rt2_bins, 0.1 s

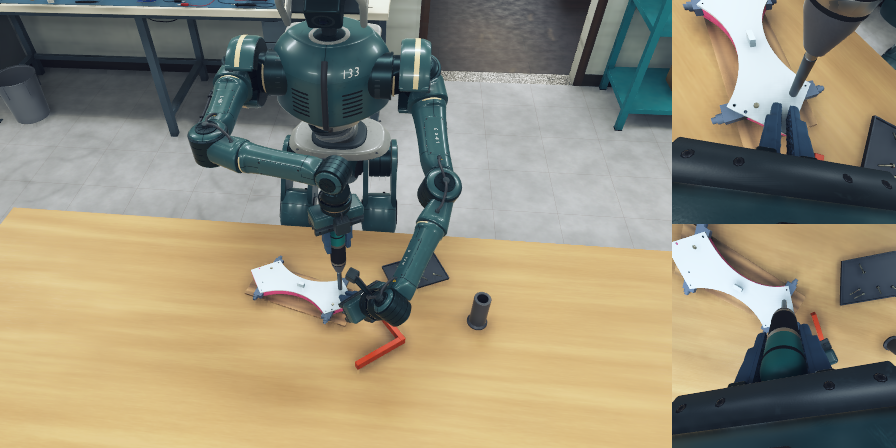R 458 61 201, -1 0 -100, -48 88 1, 36. L 489 82 48, -56 -53 -64, -69 72 0, 8. Base. Camera 1281 192 1123, -69 -11 -72, -12 99 -4

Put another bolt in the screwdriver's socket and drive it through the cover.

0 128 128 128 128 128 128 194 128 128 128 128 128 128 234 128 128 128
